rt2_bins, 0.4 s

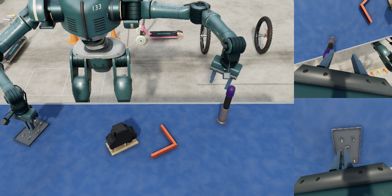R 467 -267 50, 0 0 -100, -27 -96 0, 8. L 411 591 273, -12 -6 -99, -49 -87 11, 56. Base. Camera 1233 290 1035, -69 -1 -72, 0 100 -1

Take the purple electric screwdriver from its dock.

0 128 128 128 128 128 128 234 117 174 120 138 108 96 126 128 128 128
